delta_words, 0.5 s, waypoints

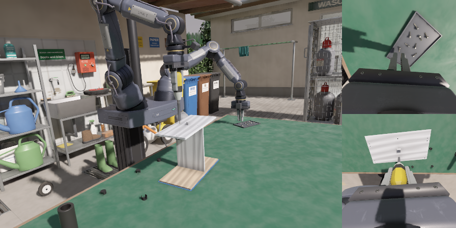R 20 94 859, 0 100 0, -53 0 -85, 33. L 431 397 1420, -2 100 -3, 82 0 -57, 10. Base. Camera 436, -2 23 97, 100 7 0

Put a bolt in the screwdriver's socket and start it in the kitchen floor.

R left 1 near 1 tipaway 0 close 33 L right 0 open 1
